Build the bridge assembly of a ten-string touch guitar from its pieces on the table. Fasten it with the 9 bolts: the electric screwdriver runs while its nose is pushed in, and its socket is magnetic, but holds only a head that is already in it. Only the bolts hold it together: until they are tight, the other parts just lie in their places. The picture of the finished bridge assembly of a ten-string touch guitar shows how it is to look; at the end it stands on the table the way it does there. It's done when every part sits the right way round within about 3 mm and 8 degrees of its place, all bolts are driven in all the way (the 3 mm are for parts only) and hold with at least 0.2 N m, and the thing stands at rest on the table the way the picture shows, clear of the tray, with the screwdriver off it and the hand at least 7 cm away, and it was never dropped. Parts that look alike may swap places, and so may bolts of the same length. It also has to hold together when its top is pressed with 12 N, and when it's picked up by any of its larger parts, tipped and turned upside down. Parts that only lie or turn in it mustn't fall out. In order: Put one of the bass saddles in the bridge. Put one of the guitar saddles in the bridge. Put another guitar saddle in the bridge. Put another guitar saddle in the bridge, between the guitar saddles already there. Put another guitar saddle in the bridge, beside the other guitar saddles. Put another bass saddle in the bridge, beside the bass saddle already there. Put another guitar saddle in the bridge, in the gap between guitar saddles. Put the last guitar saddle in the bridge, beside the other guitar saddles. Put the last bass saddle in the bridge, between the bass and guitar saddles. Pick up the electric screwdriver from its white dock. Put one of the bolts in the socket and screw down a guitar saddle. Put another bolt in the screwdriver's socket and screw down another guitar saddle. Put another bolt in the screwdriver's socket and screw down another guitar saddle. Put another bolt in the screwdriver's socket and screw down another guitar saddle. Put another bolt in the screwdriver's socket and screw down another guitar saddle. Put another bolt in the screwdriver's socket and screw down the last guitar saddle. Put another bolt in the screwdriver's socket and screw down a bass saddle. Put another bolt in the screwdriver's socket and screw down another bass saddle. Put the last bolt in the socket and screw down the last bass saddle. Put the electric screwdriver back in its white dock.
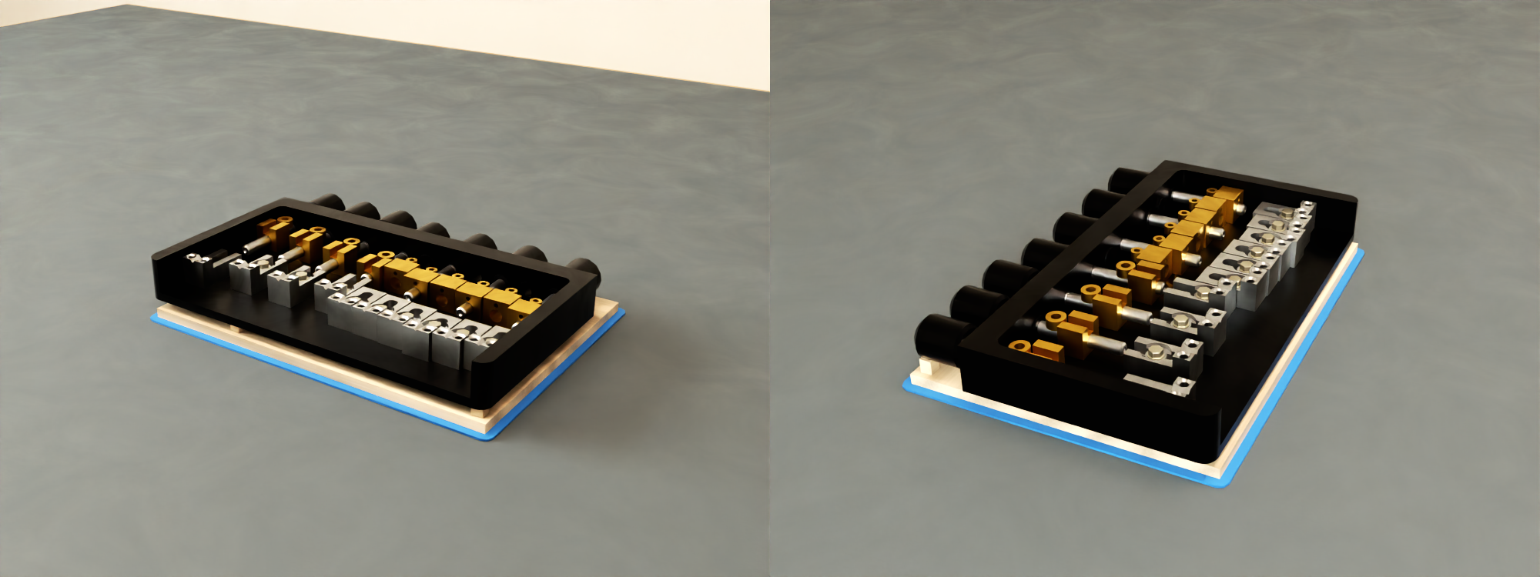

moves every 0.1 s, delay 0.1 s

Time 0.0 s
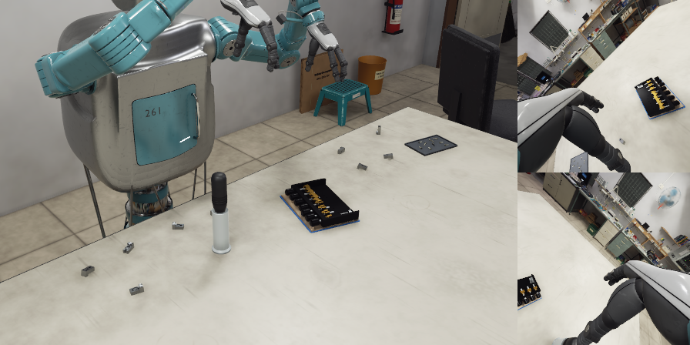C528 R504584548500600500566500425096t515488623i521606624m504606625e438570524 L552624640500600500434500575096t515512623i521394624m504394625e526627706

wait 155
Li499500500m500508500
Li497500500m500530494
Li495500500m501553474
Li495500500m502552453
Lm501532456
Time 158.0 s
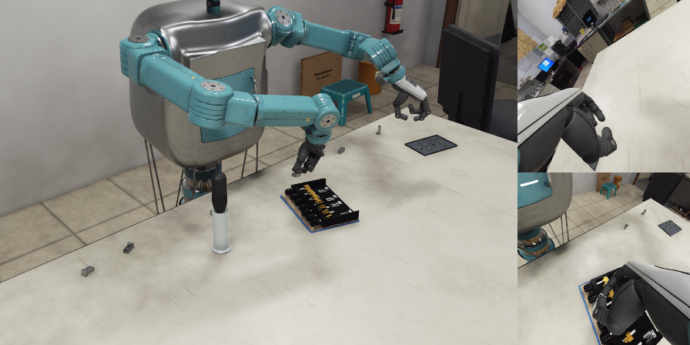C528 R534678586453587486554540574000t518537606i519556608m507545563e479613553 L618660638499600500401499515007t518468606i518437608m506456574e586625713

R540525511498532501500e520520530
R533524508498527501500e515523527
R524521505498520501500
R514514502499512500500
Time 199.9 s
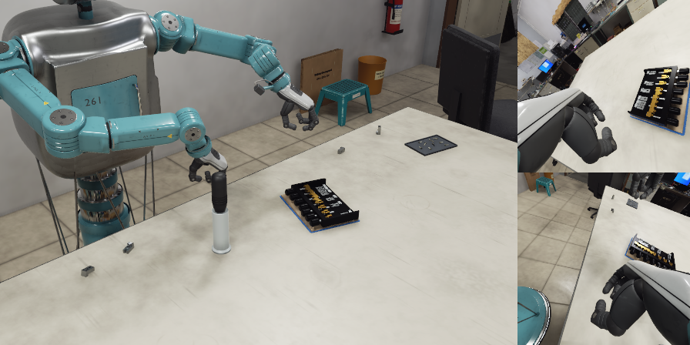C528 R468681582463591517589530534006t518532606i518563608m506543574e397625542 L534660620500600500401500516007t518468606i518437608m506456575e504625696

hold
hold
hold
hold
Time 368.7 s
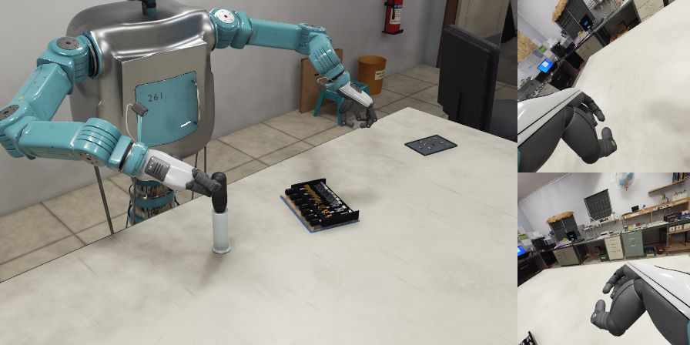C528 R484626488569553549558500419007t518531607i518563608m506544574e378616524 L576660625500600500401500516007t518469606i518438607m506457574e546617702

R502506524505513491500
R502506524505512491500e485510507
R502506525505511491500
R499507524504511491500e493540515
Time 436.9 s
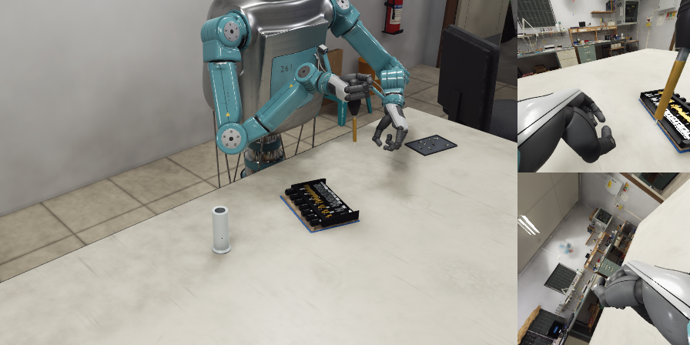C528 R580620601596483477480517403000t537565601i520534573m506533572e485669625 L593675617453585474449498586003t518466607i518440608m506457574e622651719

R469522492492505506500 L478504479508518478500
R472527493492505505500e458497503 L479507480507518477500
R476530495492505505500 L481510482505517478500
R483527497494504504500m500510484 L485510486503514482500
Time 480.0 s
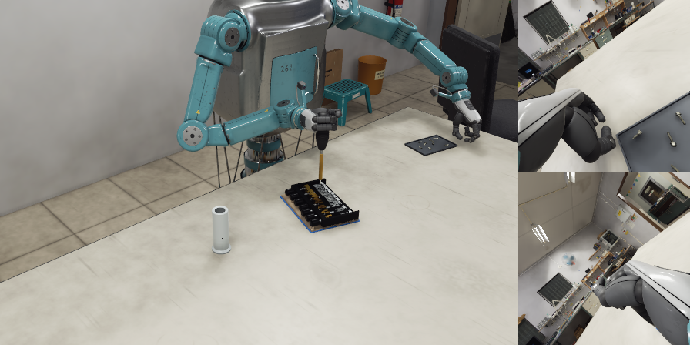C528 R563642596594489468468494406000t537565602i520534573m505533572e458668629 L676696676488598485445506583003t518466607i518440608m506457574e635627763

R500503501501500501500
R501505501e500499498
R501505501
Rt497504497
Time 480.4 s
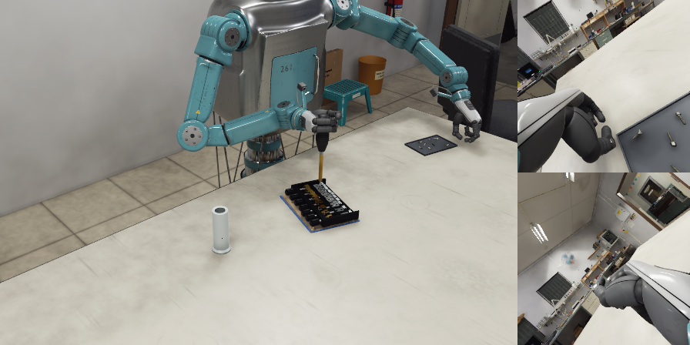C528 R563644597594489468468494406000t537565602i520534573m505533572e458668629 L676696676488598485445506583003t518466607i518440608m506457574e635627763

R500501500
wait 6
Ri502510483
Rt498503499
hold
R500501501
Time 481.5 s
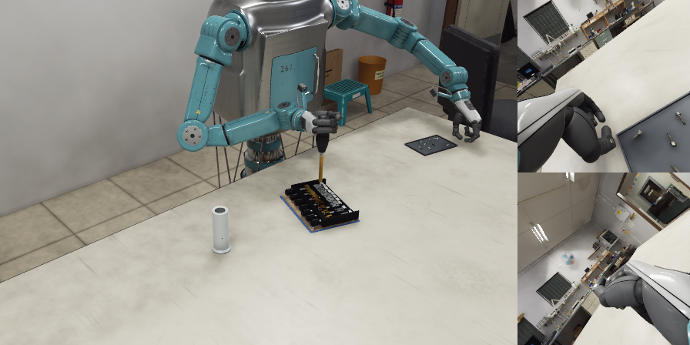C528 R563644597594489468468494406000t537565601i519534573m505533572e458668629 L676696676488598485445506583003t518466607i518440608m506457574e635627763

hold
hold
hold
hold
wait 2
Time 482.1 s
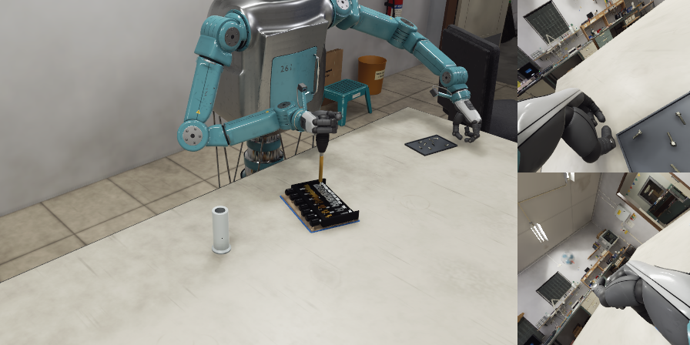C528 R563644597594490468468494406000t537565602i519534573m505533572e458668629 L676696676488598485445506583003t518466607i518440608m506457574e635627763

Rt497504498
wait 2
R500500500
R500498500
R499497499
hold
R499499498
R500501499
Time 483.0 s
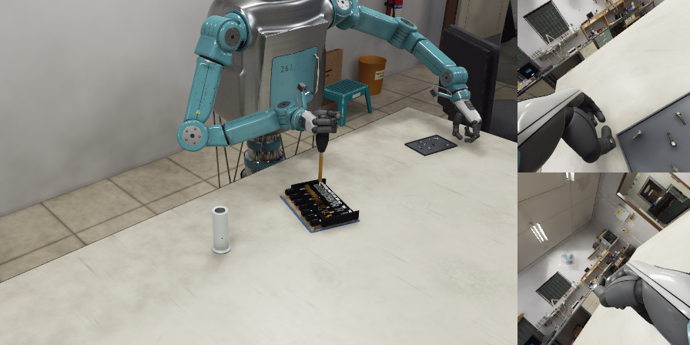C528 R563644597594490468468494406000t537565602i519534573m505533572e458668629 L676696676488598485445506583003t518466607i518440608m506457574e635627763

R500503499
R500502500
hold
hold
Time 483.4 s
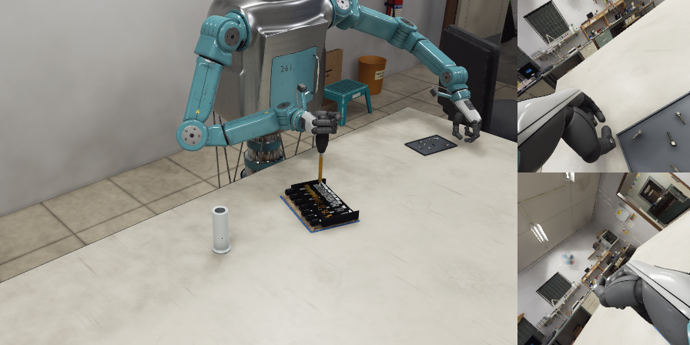C528 R563644596594490468468494406000t537565602i519534573m505533572e458668629 L676695676488598485445506583003t518466607i518440608m506457574e635627763

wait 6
R500501500
R500499500
R500497500
hold
Ri503510483
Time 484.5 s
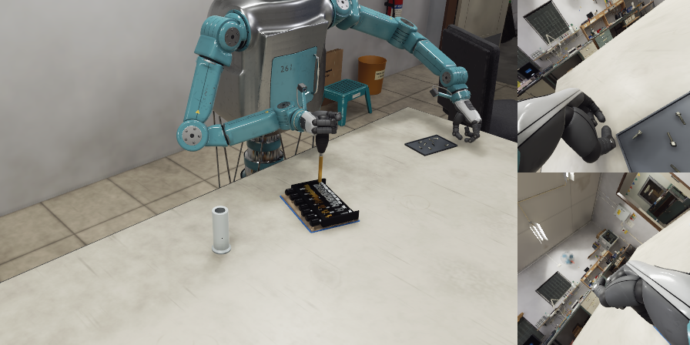C528 R563644596594490468468494406000t537565602i519534573m505533572e458668629 L676696676488598485445506583003t518466607i518440608m506457574e635627763

R500501500
R501503500
hold
R500501500
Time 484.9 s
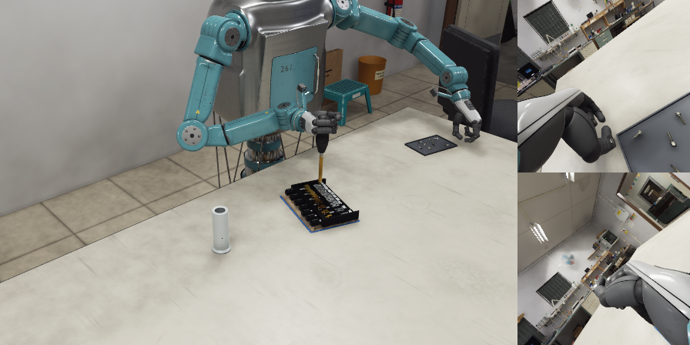C528 R563644596594489468467494406000t537565602i520534573m505533572e458668629 L676696676488598485445506583003t518466607i518440608m506457574e635627763

hold
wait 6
R500499500
R500497500
hold
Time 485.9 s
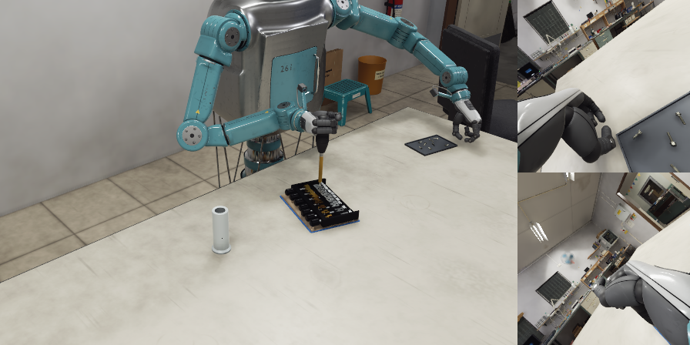C528 R563644596594490468468494406000t537565602i520534573m506533572e458668629 L676696676488598485445506583003t518466607i518440608m506457574e635627763

R500497501
R500499501
R500502501
R500503501
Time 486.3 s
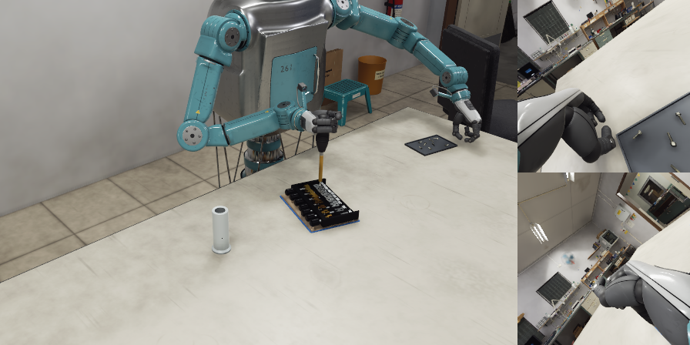C528 R563644596594489468468494406000t537565602i520534573m506533572e458668629 L676696676488598485445506583003t518466607i518440608m506457574e635627763

hold
Ri502510483
hold
hold
hold
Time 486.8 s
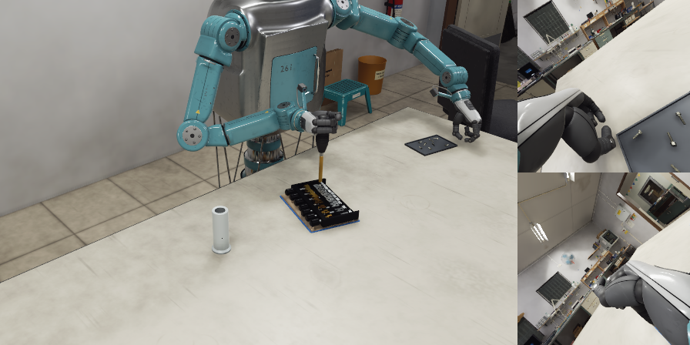C528 R563644597594490468468494406000t537565602i519534573m506533572e458668630 L676696676488598485445506583003t518466607i518440608m506457574e635627763

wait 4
R500499499
R501497499
R500496499
hold
R500500500
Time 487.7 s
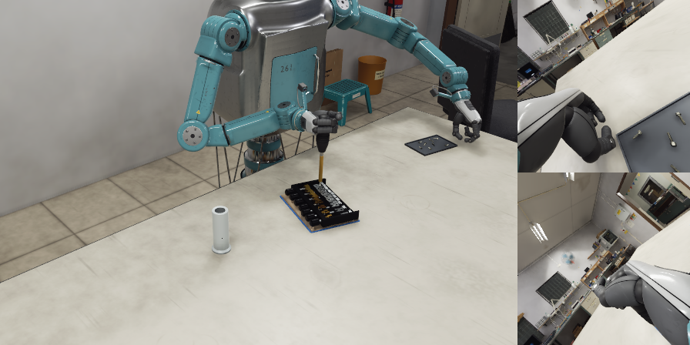C528 R563644596594490468468494406000t537565602i519534573m505533572e458668629 L676696676488598485445506583003t518466607i518440608m506457574e635627763

R501503500
hold
R500501500t497505498
hold
